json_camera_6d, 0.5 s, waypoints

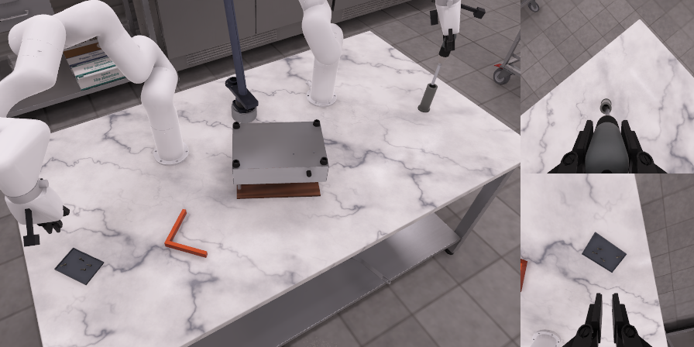R -531 128 1027, -2 60 80, -99 12 -12, 13. L 655 -460 1402, 33 67 67, -19 74 -65, 36. Camera 1049, 0 -66 -75
{"right": {"position": [-0.531, 0.128, 1.027], "rotation": [0.169, 0.788, -0.592, -0.986, 0.124, -0.116], "gripper": 0.013}, "left": {"position": [0.655, -0.460, 1.402], "rotation": [0.926, -0.090, -0.367, -0.185, 0.738, -0.649], "gripper": 0.036}}

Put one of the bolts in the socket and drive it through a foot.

{"right": {"position": [-0.527, 0.103, 0.998], "rotation": [-0.331, 0.790, -0.516, -0.943, -0.254, 0.216], "gripper": 0.013}, "left": {"position": [0.555, -0.432, 1.324], "rotation": [0.859, 0.068, -0.507, -0.410, 0.685, -0.602], "gripper": 0.026}}
